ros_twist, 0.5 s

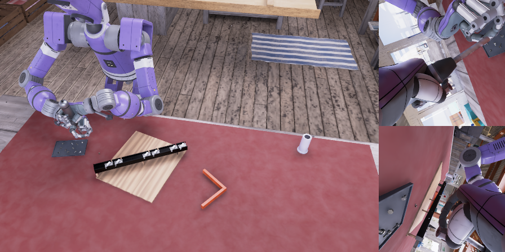R 485 43 80, 79 56 -26, -58 82 0, 0, tips 17 40 106, 20 50 107, 7 44 64, -10 42 57. L 561 6 214, 82 -47 -33, 52 85 9, 0, tips 36 -64 103, 19 -35 72, 5 -34 71, -9 -30 67. Base. Camera 1317 710 1082, -70 -15 -70, -21 98 -1

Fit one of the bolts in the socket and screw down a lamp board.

right_twist: {linear: {x: -0.011, y: -0.006, z: 0.004}, angular: {x: -0.27, y: 0.38, z: 0.00}}
right_gripper: {position: 0.003}
right_thumb: {thumb_x: -0.002, thumb_y: -0.019, thumb_z: 0.006}
right_index: {index_x: -0.003, index_y: 0.026, index_z: 0.004}
right_middle: {middle_x: 0.000, middle_y: -0.004, middle_z: 0.017}
right_ring: {ring_x: 0.000, ring_y: -0.005, ring_z: 0.017}
left_twist: {linear: {x: -0.030, y: 0.097, z: 0.045}, angular: {x: 0.00, y: 0.00, z: 0.00}}
left_gripper: {position: 0.000}
left_thumb: {thumb_x: 0.000, thumb_y: 0.000, thumb_z: 0.000}
left_index: {index_x: 0.000, index_y: 0.000, index_z: 0.000}
left_middle: {middle_x: 0.000, middle_y: 0.000, middle_z: 0.000}
left_ring: {ring_x: 0.000, ring_y: 0.000, ring_z: 0.000}
cmd_vel: {linear: {x: 0.000, y: 0.000}, angular: {z: 0.000}}
